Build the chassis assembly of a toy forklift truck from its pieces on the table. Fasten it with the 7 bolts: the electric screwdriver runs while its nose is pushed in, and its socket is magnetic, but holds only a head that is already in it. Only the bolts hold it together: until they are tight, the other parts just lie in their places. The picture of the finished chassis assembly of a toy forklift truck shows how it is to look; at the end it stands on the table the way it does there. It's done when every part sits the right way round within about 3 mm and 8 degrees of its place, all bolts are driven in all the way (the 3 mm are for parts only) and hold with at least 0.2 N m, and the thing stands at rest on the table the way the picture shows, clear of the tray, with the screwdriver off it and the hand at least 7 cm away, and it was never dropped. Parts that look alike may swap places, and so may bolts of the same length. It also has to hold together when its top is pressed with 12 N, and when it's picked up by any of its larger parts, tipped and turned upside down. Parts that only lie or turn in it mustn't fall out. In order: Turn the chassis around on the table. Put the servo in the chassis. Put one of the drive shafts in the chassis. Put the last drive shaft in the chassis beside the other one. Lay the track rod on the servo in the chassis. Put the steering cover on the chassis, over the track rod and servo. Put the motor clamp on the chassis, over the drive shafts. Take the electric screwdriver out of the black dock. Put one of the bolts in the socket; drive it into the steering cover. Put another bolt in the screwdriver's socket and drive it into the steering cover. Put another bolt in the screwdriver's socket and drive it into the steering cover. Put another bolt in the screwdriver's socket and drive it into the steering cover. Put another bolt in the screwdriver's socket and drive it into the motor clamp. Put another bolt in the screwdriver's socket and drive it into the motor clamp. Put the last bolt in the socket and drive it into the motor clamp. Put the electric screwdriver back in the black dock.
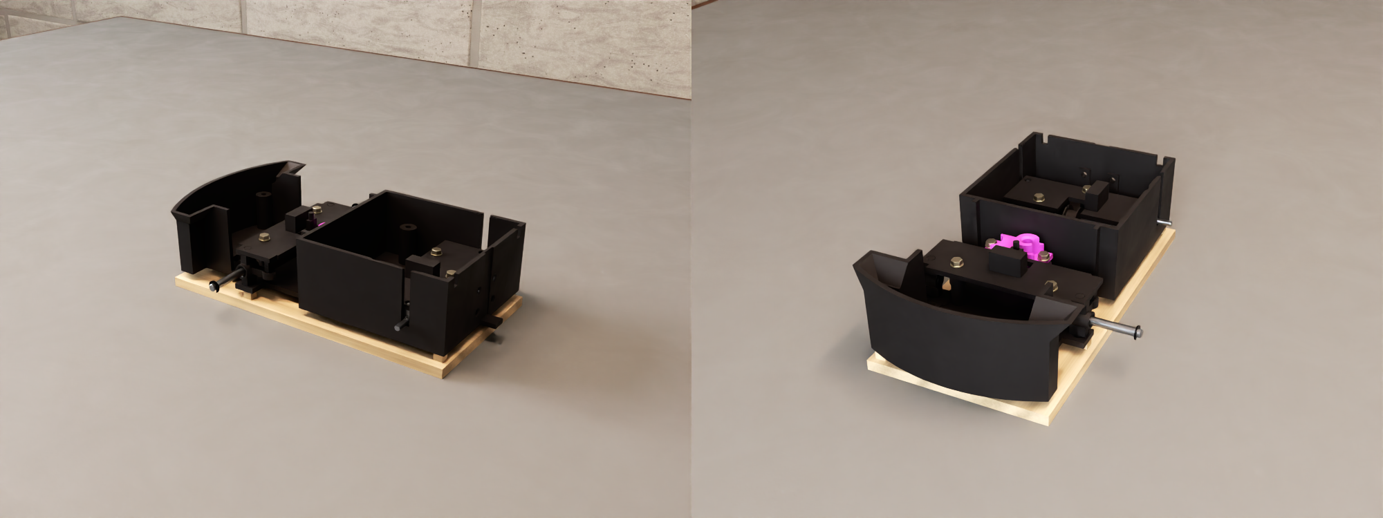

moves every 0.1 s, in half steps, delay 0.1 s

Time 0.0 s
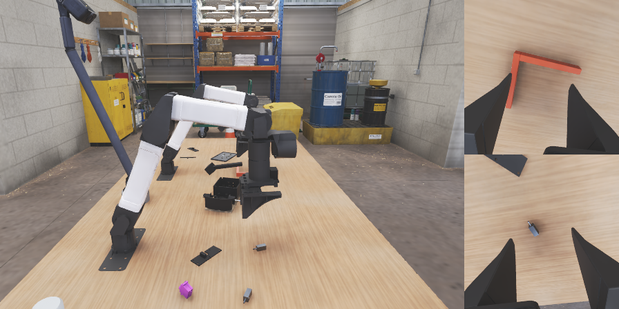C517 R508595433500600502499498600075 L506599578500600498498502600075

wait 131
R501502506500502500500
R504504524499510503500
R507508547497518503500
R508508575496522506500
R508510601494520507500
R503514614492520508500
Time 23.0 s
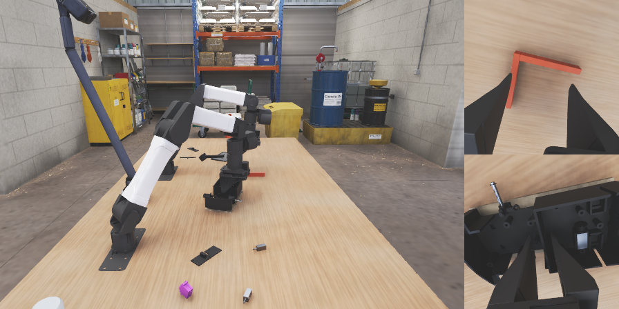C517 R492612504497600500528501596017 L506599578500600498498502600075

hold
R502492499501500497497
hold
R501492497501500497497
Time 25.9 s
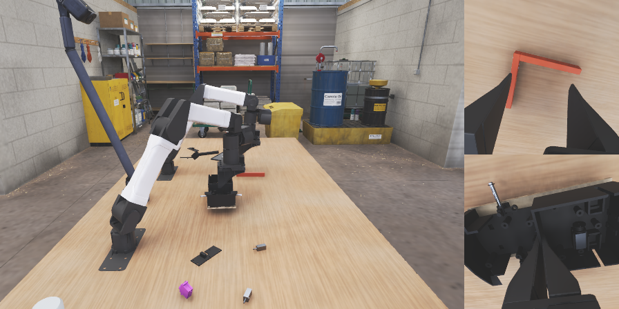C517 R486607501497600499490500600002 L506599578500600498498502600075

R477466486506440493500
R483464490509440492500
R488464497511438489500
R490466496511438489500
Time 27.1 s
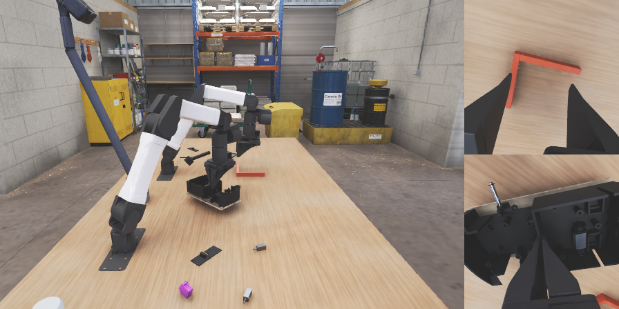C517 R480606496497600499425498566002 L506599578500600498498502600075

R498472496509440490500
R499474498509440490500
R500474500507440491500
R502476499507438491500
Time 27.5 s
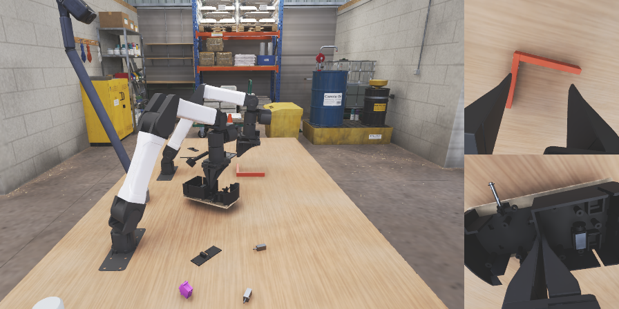C517 R479606495497600500413498549002 L506599578500600498498502600075

R502476499507438491500
R502478499507438491500
R502476499509440490500
R505476502509440490500
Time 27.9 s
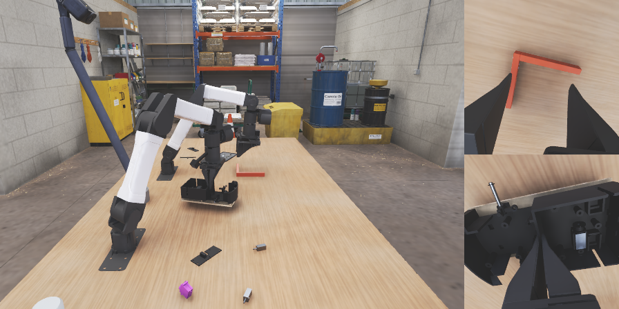C517 R478606494497600499403497526002 L506599578500600498498502600075

R506476504509440490500
R507478506509440490500
R508478508508438488500
R506480508508438488500
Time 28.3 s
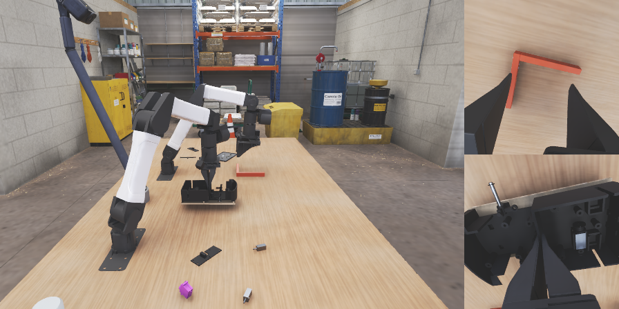C517 R478606494497600499400497502002 L506599578500600498498502600075

R506478508508438488500
R507480510508438488500
R507478510508438488500
R507478512508438488500
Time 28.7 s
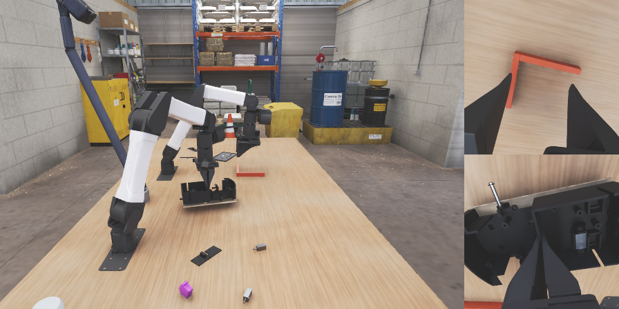C517 R477607494497600499403497476002 L506599578500600498498502600075

R508478514508438488500
R509480516508440488500
R510482518508440488500
R508484518510442487500
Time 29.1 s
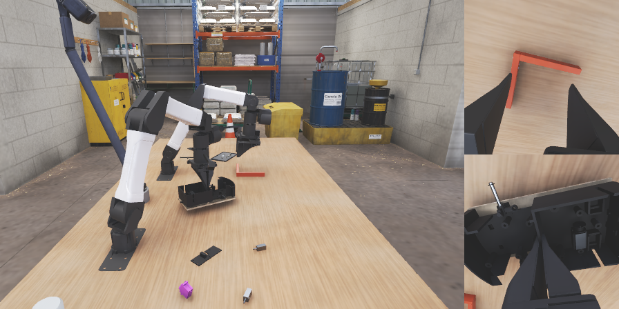C517 R476608494497600499412497453002 L506599578500600498498502600075

R506486519510446487500
R503486518510452487500
R503492518508462488500
R504502516506472489500
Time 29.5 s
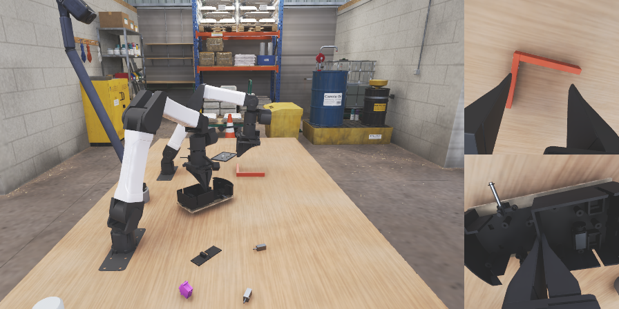C517 R475609495497600499424497435002 L506599578500600498498502600075

R504512514503480492500
R503520507499486494500
R504522505
R504522505498492494500
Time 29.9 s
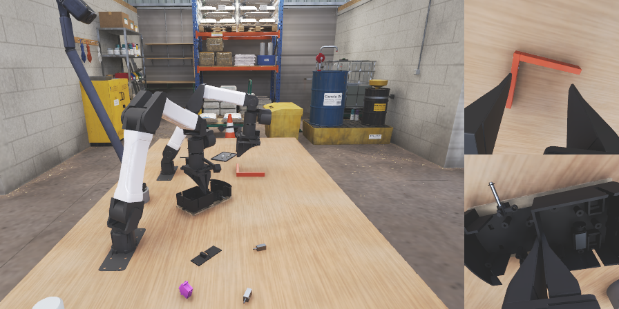C517 R474612496497600499429497429002 L506599578500600498498502600075

hold
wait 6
R503514503498496496516
R503504503501498497500
R502498504502500499500
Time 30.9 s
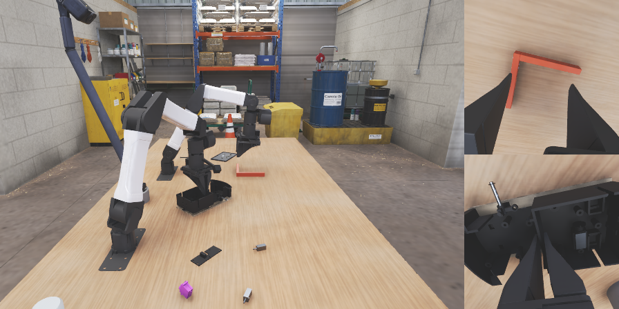C517 R474613496497600499429497429018 L506599578500600498498502600075

R501496502
hold
hold
hold
hold
hold
R502496504
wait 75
R501494502
R497480499500500500500
R495464493
R493448490500504500500
R493432490500508500500
R506422482503518497500
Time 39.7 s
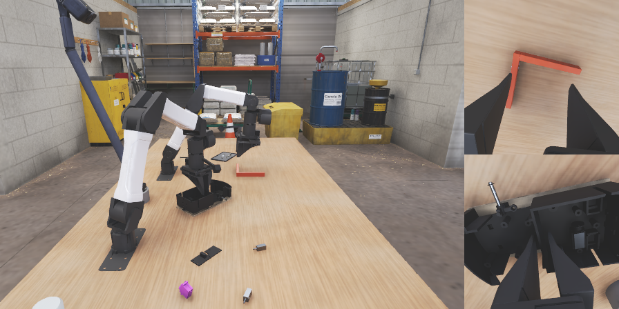C517 R474612495497600498429496429018 L506599578500600498498502600075

R517416469505532496500
R534422447505548496500
R552434424503566497500
R562446404503578497500
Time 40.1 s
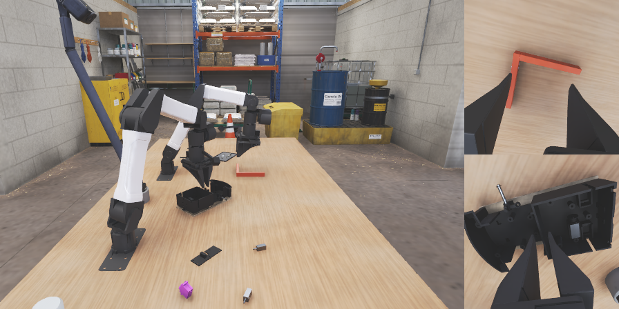C517 R477603492498600499421498438018 L506599578500600498498502600075

R559454394501584497500
R550458388501586497500
R542460384501588497500
R532466380499588498500
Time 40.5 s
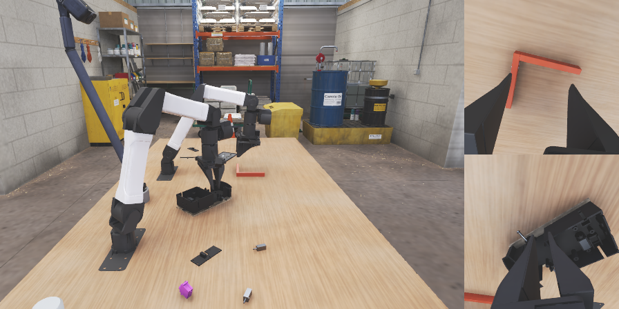C517 R487600477498600500404498473018 L506599578500600498498502600075

R520476374498590501514
R510486374497590503500
R501496374495590504508
R494494379496590506500
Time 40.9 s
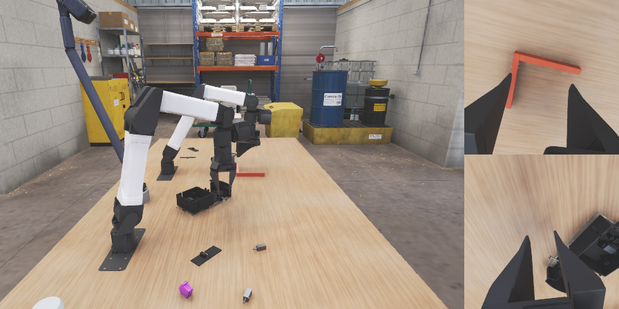C517 R494598459499600500401499515040 L506599578500600498498502600075

R492488384497590503500
R492484388498590501500
R491484391499590498500
R489488396500590496500
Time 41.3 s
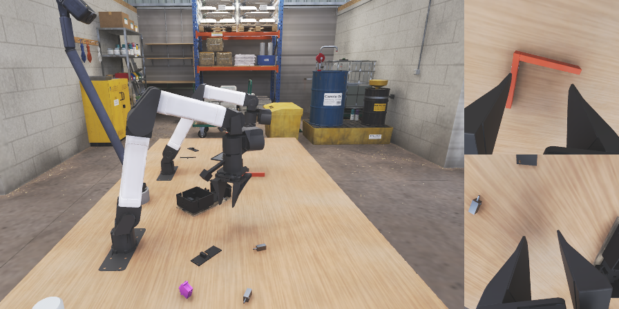C517 R496598444497600500413498550040 L506599578500600498498502600075

R491492402501590493500
R485496404501590491500
R481498404499590492500
R479498405499592492500
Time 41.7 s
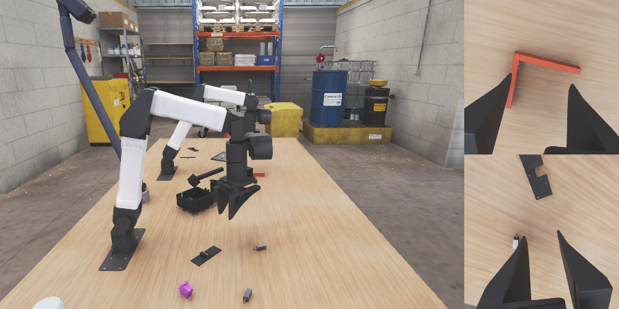C517 R495598428498600500441498581040 L506599578500600498498502600075

R477498405499592492500
R474500407499592492500
R469502411499590492500
R462506416498590490500
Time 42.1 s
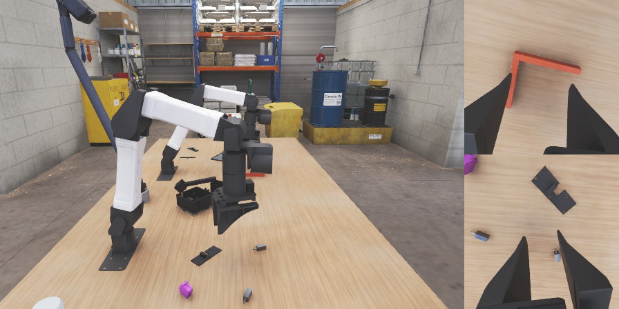C517 R491599413498600500481499598040 L506599578500600498498502600075

R459508419496590491500
R457510420496590491500
R460510421496590491500
R457514425496588491500
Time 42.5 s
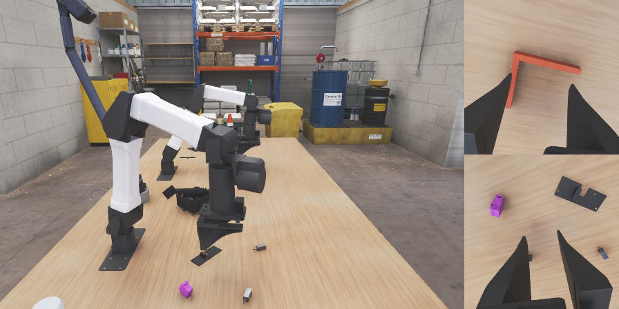C517 R484601400498600501522500597040 L506599578500600498498502600075

R455516430495582493500
R459514445496568495500
R467510458496552495500
R481504471495534493500
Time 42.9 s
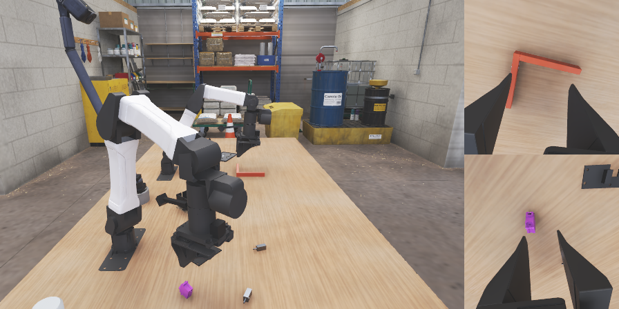C517 R476604389498600501559500581040 L506599578500600498498502600075

R493502483495522493500
hold
hold
hold
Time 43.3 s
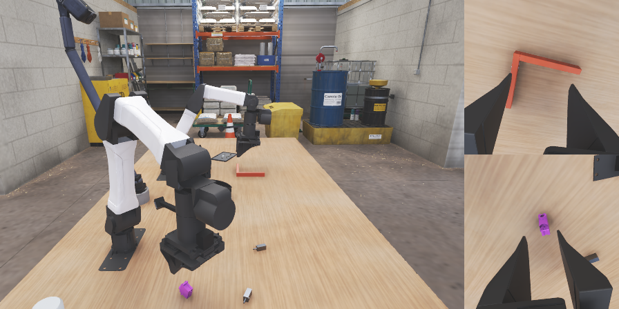C517 R473605386498600501568501573040 L506599578500600498498502600075

hold
hold
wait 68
R508494492493502490500
R525492483483498475500
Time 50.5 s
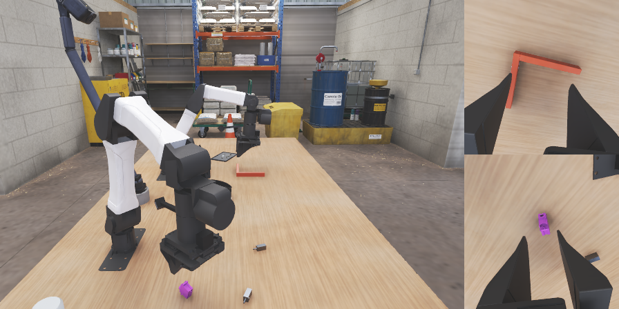C517 R473605386498600501569501572040 L506599578500600498498502600075

R537490475471494458492
R537482475458492442500
R531476480450492432500
R515484489446492429500
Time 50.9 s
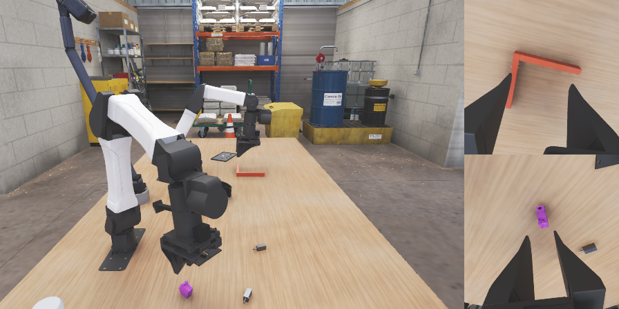C517 R475605385512599490568500573032 L506599578500600498498502600075

R504498498448492433500
R493520505456494443500
R495532504466494456500
R504532498476494469500
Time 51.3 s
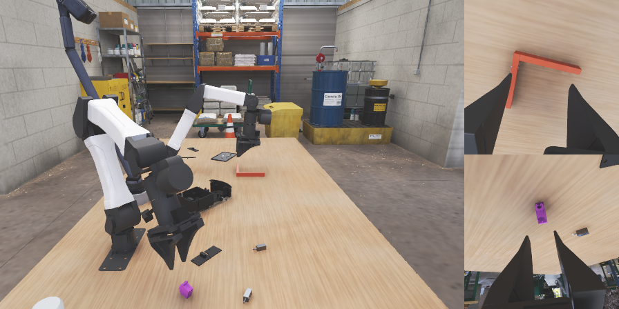C517 R470607389539586468566498575032 L506599578500600498498502600075

R511522491
R520508485
R520500485493496488500
R515498489
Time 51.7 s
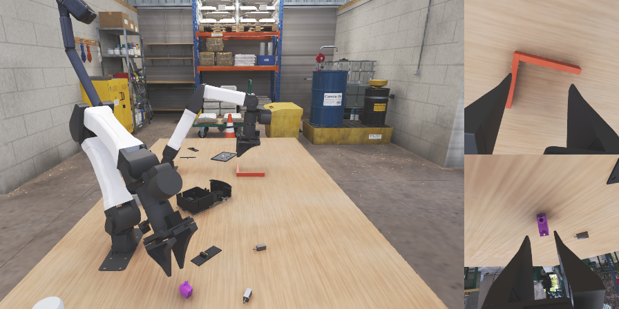C517 R470611389543583465565498576032 L506599578500600498498502600075

hold
R507502497
hold
hold
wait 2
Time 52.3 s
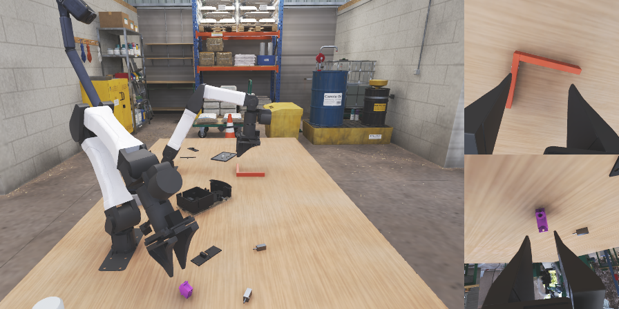C517 R471610388545581463565498576032 L506599578500600498498502600075

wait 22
R507504497498496496500
R516508491498496494500
R521516487498494494500
R524530485501494497500
R521542487504494500500
R519544490
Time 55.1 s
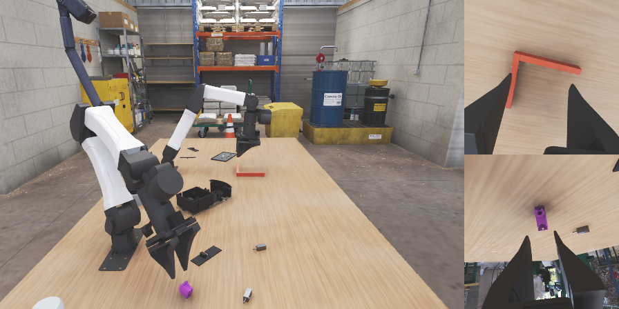C517 R473611386546581463565498576032 L506599578500600498498502600075

R516538491504496500500
R514530492
R512524493
R508520494501496497500
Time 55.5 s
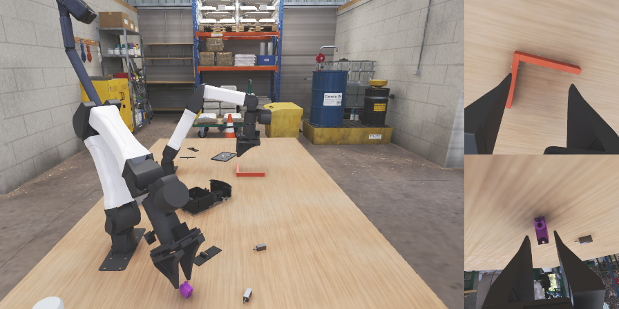C517 R474616385544583465565497576032 L506599578500600498498502600075

R506518498
hold
hold
hold
